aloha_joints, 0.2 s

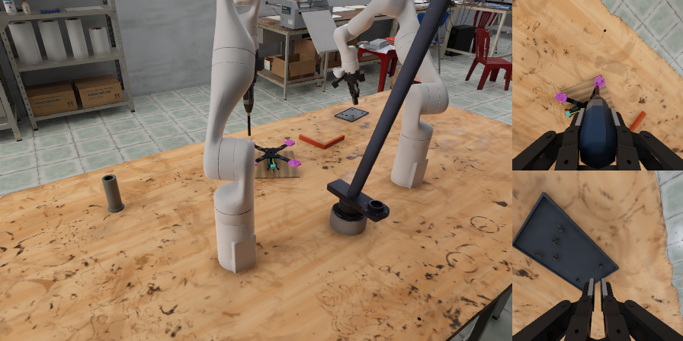R joints -29 58 -15 63 30 67 66, 592 -638 820, -14 -22 -97, 86 -52 -1, 8. L joints 40 33 9 72 -6 75 -68, 494 17 1009, -1 -1 -100, 60 -80 0, 34. Camera -542 664 1433, 72 -47 -52, -55 -84 0
[0.704, 0.579, 0.159, 1.253, -0.104, 1.314, -1.194, 0.40, -0.514, 1.013, -0.265, 1.096, 0.530, 1.166, 1.155, 0.09]

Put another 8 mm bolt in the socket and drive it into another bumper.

[0.704, 0.578, 0.159, 1.250, -0.105, 1.317, -1.194, 0.28, -0.509, 1.029, -0.252, 1.100, 0.543, 1.140, 1.142, 0.11]
